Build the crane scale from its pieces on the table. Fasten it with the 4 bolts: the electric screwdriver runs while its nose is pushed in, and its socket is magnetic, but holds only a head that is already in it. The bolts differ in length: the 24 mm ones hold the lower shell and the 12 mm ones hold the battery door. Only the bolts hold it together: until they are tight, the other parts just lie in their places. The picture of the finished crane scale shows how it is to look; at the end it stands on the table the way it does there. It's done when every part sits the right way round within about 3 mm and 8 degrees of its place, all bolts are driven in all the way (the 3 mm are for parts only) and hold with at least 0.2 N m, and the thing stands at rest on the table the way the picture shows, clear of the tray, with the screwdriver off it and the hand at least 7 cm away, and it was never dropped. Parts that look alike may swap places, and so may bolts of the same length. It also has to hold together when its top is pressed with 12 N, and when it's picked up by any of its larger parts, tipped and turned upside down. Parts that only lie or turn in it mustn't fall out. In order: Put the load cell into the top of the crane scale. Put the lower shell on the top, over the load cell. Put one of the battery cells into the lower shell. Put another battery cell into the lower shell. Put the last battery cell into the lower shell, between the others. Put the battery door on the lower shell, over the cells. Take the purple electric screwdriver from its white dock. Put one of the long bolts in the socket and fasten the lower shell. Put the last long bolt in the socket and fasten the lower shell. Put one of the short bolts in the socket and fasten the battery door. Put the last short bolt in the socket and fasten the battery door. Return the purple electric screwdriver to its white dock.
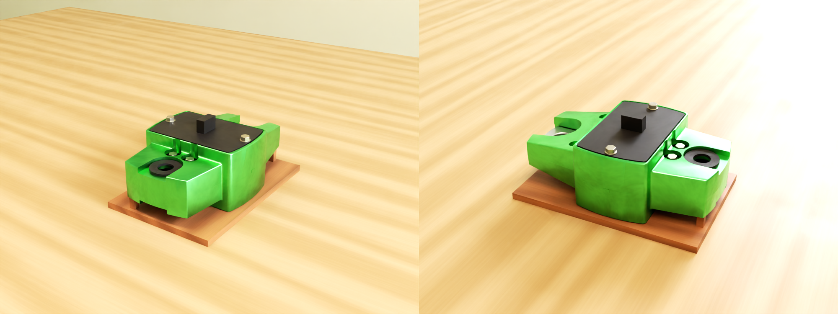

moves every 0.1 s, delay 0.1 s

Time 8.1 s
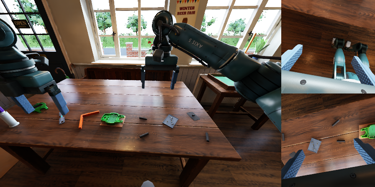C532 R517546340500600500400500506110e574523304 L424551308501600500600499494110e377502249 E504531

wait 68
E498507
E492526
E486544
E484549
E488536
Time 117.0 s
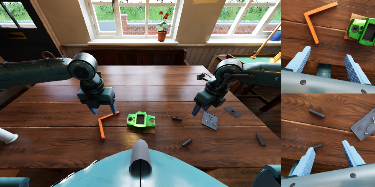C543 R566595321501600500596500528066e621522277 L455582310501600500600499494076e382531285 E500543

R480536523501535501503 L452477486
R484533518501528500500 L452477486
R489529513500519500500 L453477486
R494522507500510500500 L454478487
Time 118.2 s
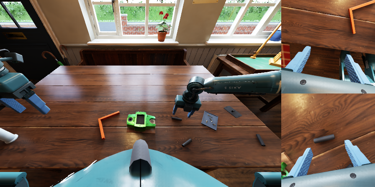C543 R558615331500600500597500477072e612528290 L412561297501600500600499494076e365534246 E500543

hold
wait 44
R499502501
R498506502
R497512503500499500500
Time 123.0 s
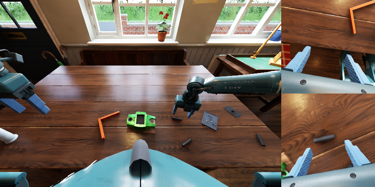C543 R558615331500600500597500477072e612528290 L412562297501600500600499494076e365534246 E500543

R495518504500498500500
R494521503
R496519502500499500500e496515505
R498515501
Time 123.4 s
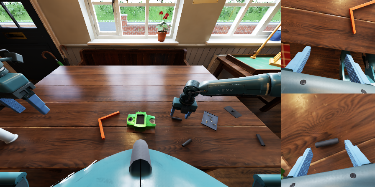C543 R555623332500600500598500479072e609532294 L412561297501600500600499494076e365535246 E500543

R500512501
R499507501
hold
R500501500
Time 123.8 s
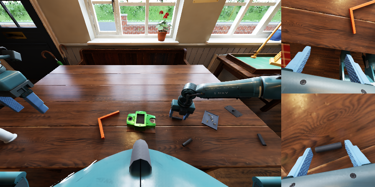C543 R555626332500600500598500480072e608534294 L412560297501600500600499494076e365534246 E500543

R500500500500500500460
R500500500500500500460
R500500500500500500460
R500500500500500500460
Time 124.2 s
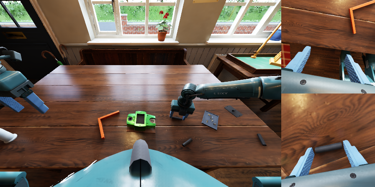C543 R555626332500600500598500480062e608534294 L412560297501600500600499494076e365534246 E500543

R500500500500500500490
R500500500500500500490
R500500500500500500490
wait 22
R500499500
R500495500
R500488500
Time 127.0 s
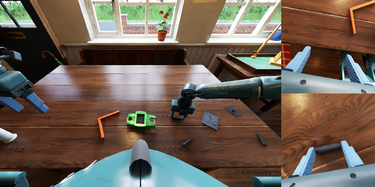C543 R555625332500600500598500480058e608534294 L412560297501600500600499494076e365534246 E500543

R499475500500499500500
R496463500500496500500
R485460498500486500500
R472465495499474500500
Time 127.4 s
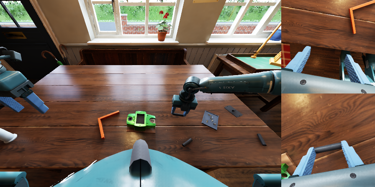C543 R554614332500600500599500484058e610530292 L412560297501600500600499494076e365534246 E500543

R461476493499464500500
R455487493500460500500
R453495492500458500500e470496522
R454497492500458500500
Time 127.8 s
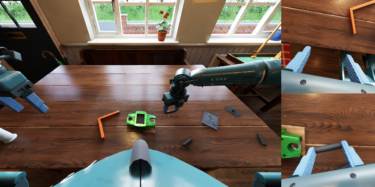C543 R538605330500600500594500535058e603525297 L412560297501600500600499494076e365534246 E500543

R454496492500458501500
R454495492500458501500
R453495493500458501500e463499517
R454497493500458500500
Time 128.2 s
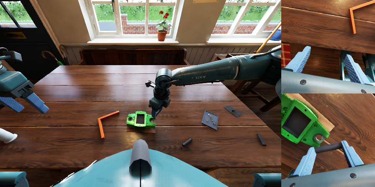C543 R518604326500600500557500582058e589525306 L412560297501600500600499494076e365534246 E500543

R459503494500463500500
R466508495500469500500
R479512497500480501500
R491512498500491501500
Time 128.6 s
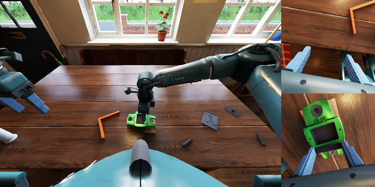C543 R502606324500600500508500600058e572528312 L412561297501600500600499494076e365534246 E500543

R498509499
hold
R500500500500500500500
hold
hold
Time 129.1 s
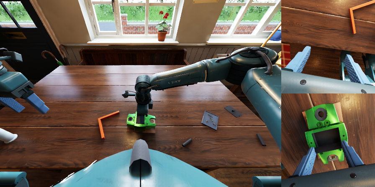C543 R501609323500600500506500600058e572529312 L412561297501600500600499494076e365534246 E500543

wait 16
R500501500501500500500
R501504501503500500500
R501506501504500500500
R500506501504500499500
